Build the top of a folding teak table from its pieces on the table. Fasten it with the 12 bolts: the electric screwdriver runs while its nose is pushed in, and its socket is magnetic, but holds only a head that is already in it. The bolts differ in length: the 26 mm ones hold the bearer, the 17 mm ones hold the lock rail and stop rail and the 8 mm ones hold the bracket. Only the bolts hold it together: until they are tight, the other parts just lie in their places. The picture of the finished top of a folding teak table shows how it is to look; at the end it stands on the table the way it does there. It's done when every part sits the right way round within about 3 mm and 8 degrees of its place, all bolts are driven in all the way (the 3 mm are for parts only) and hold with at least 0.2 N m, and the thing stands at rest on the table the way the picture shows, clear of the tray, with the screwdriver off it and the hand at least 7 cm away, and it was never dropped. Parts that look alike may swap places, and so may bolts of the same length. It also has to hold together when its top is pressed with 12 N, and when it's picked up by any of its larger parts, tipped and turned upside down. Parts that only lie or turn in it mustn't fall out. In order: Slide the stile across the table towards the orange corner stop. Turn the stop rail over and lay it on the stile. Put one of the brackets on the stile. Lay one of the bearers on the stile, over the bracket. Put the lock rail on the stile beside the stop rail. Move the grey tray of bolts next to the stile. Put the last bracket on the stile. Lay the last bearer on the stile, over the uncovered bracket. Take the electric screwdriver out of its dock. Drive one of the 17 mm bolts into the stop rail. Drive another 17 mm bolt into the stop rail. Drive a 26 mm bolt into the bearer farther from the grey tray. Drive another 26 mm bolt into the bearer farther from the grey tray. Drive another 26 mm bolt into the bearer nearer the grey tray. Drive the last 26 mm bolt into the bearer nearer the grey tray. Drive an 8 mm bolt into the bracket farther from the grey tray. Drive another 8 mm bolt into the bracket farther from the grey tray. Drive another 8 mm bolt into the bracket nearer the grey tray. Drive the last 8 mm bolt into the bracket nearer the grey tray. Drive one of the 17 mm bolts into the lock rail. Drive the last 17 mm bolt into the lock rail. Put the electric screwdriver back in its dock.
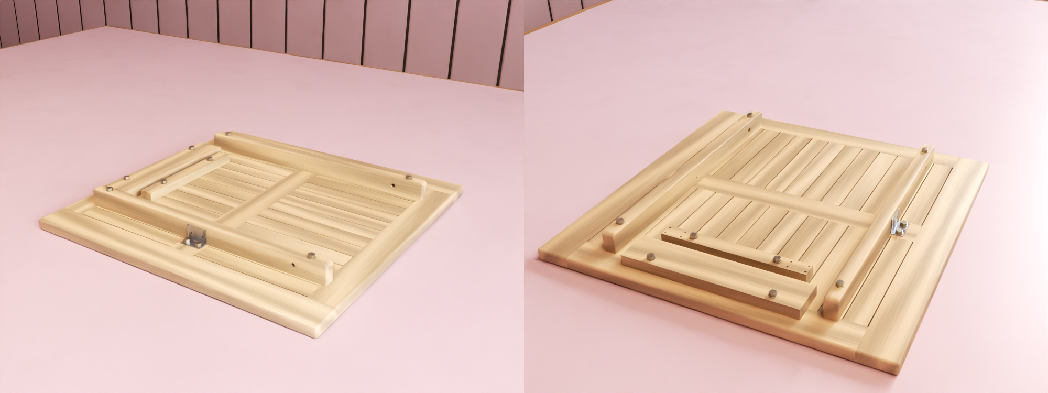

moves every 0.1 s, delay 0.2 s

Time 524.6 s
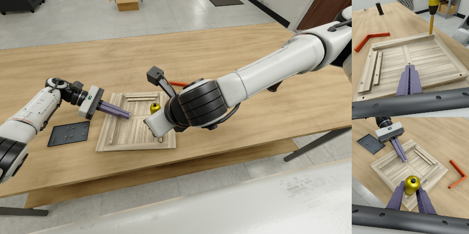C554 R486597315460580545575500567033e581531314 L452630341583556495494500400002e412570273 E488555

hold
hold
hold
hold
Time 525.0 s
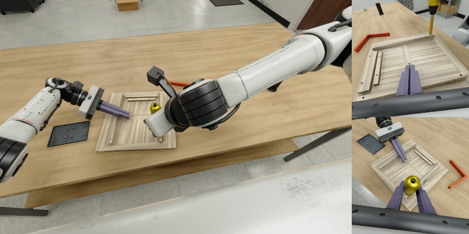C554 R486597315460580545575500567033e581531314 L452630341583556495494500400002e412570273 E488555

hold
hold
hold
hold
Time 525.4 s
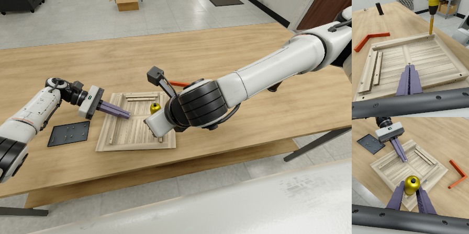C554 R486597315460580545575500567033e581531314 L452630341583556495494500400002e412570273 E488555

hold
hold
hold
hold
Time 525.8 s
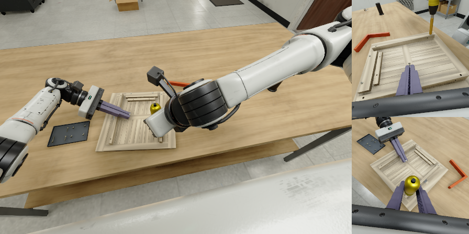C554 R486597315460580545575500567033e581531314 L452630341583556495494500400002e412570273 E488555

hold
hold
hold
hold
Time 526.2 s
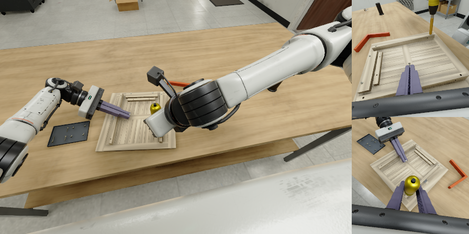C554 R486597315460580545575500567033e581531314 L452630341583556495494500400002e412570273 E488555

hold
hold
R500504500
hold
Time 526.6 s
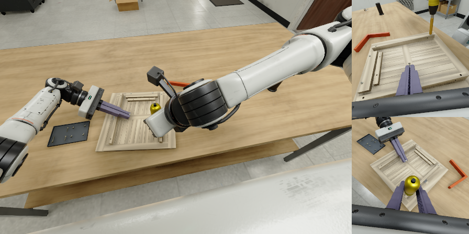C554 R486597315460580545575500567033e581531314 L452630341583556495494500400002e412570273 E488555

R500504500
hold
R500504500
R500505500
